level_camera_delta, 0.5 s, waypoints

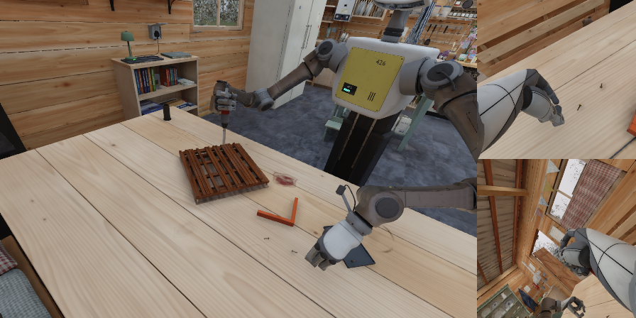R 36 262 733, 78 -24 -58, -62 -34 -70, 0, tips 25 83 120, 25 84 100, 6 44 75, -12 36 69. L 259 557 349, -18 96 19, 72 0 69, 0, tips 18 -41 122, 19 -61 123, 7 -47 81, -11 -43 71. Base. Camera 605, 5 57 82, 100 -9 0

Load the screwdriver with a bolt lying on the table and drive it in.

R500500500500500501501t503514489i500494499m500501496r499503496 L488523531524448492500t500499500i500500500m500500500r500500500 B500500500
